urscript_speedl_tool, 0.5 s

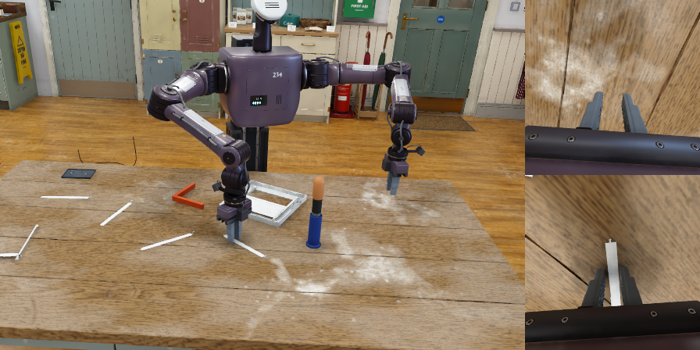R -59 844 1347, 0 100 0, 66 0 75, 20. L 490 774 1584, -1 100 0, 14 0 -99, 26. Base. Camera 862, 2 42 91, 100 -4 0

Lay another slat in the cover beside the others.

speedl(in_tool([0.001, 0.000, 0.013, 0.00, 0.01, 0.00]), a=5) # right
rq_move(227) # right
speedl(in_tool([0.000, 0.000, 0.000, 0.00, 0.00, 0.00]), a=5) # left
rq_move(195) # left
set_base([0.000, 0.000, 0.000])
